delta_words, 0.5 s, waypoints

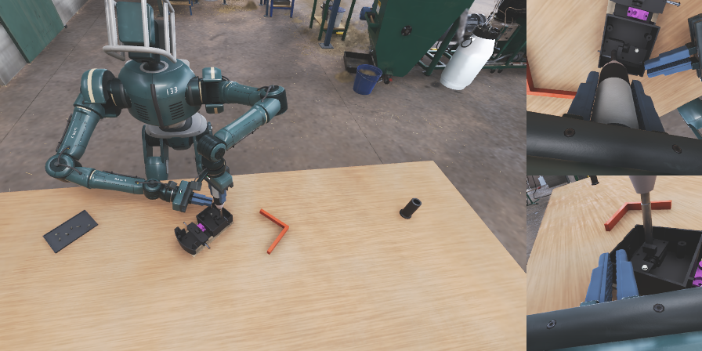R -157 796 548, 98 20 -9, -9 0 -100, 7. L -108 682 496, 2 100 -3, -73 3 68, 37. Base. Camera 863, 5 75 65, 100 -6 0

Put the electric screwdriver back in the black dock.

R left 1 down 7 near 1 tipleft 1 open 2 L left 2 away 3 tipaway 2 tipleft 1 close 35 B500500500
